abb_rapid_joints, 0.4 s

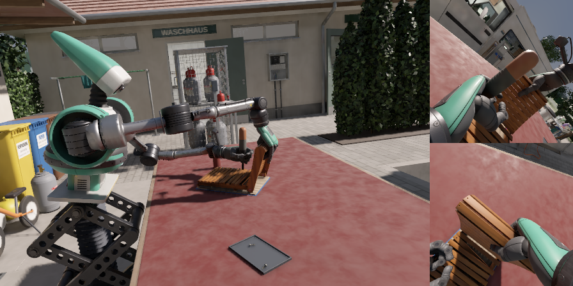R joints 106 -3 -97 25 95 -81 57, 679 -17 142, -38 31 -87, 79 -38 -48, 0, tips 29 37 124, 20 48 123, 3 47 125, -11 44 120, -27 84 110. L joints 36 32 -27 87 109 -26 17, 636 82 119, 12 -99 -8, -99 -12 0, 1, tips 18 -35 106, 19 -60 108, 6 -42 76, -10 -40 66, -22 -39 61. Torso joints 181. Base. Camera 359 -1144 481, 12 97 -22, 99 -14 -9
T_ROB_R: MoveAbsJ [106.2,-3.1,-97.5,24.6,95.3,-81.5,56.9], vmax, fine, tool0;
T_ROB_R: g_MoveTo 0.0;
T_ROB_R: Set_thumb [29.1,37.4,124.0];
T_ROB_R: Set_index [20.3,47.8,123.3];
T_ROB_R: Set_middle [3.0,47.0,125.2];
T_ROB_R: Set_ring [-11.5,44.4,120.2];
T_ROB_R: Set_little [-27.3,84.1,109.8];
T_ROB_L: MoveAbsJ [35.6,32.1,-27.1,87.1,109.0,-26.3,17.1], vmax, fine, tool0;
T_ROB_L: g_MoveTo 0.9;
T_ROB_L: Set_thumb [17.6,-35.0,106.3];
T_ROB_L: Set_index [18.9,-59.6,108.1];
T_ROB_L: Set_middle [6.4,-42.2,75.8];
T_ROB_L: Set_ring [-9.6,-39.8,66.4];
T_ROB_L: Set_little [-21.5,-39.2,60.9];
Set_torso [181.3];
Set_base [0.0,0.0,0.0];

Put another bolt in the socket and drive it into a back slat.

T_ROB_R: MoveAbsJ [106.2,-3.3,-97.4,23.9,95.5,-81.9,57.0], vmax, fine, tool0;
T_ROB_R: Set_thumb [23.0,81.9,97.7];
T_ROB_R: Set_index [18.6,28.9,113.0];
T_ROB_R: Set_middle [5.1,35.2,117.9];
T_ROB_R: Set_ring [-11.4,42.0,119.2];
T_ROB_R: Set_little [-27.7,84.7,109.7];
T_ROB_L: MoveAbsJ [35.9,33.0,-28.0,87.6,108.2,-25.6,18.8], vmax, fine, tool0;
T_ROB_L: g_MoveTo 1.0;
T_ROB_L: Set_thumb [17.6,-35.3,105.8];
T_ROB_L: Set_index [18.2,-59.1,107.7];
T_ROB_L: Set_middle [6.3,-43.8,74.1];
T_ROB_L: Set_ring [-9.8,-40.0,65.0];
T_ROB_L: Set_little [-20.9,-38.6,59.3];
Set_base [-0.1,0.0,0.0];
